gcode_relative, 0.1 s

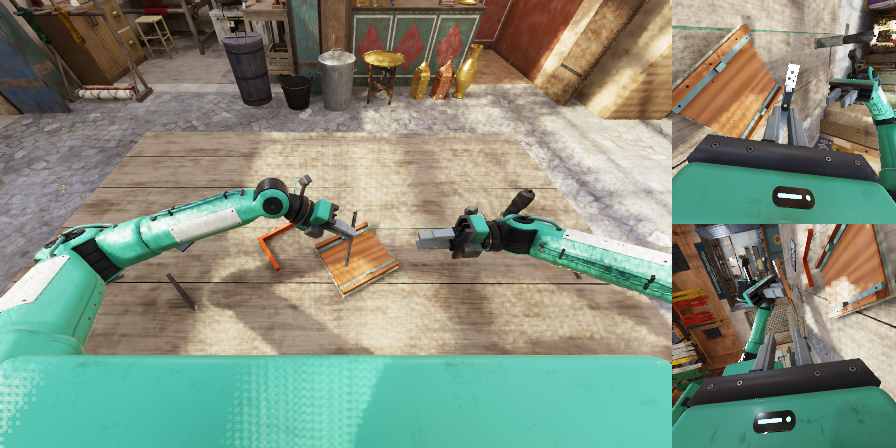R 433 -204 177, 0 99 -12, -1 -12 -99, 25. L 478 -32 148, -1 -80 -59, -29 -57 77, 11. Base. Head 0 52. Camera 130 -1 633, 61 0 -79, 0 -100 0

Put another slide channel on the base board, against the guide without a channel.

T1 G91 G1 X-10.7 Y-20.6 Z6.2 A-5.9 B0.2 C0.1 S25.0
T2 G91 G1 X-10.9 Y-1.1 Z-6.3 A6.1 B-2.9 C-3.4 S0.0
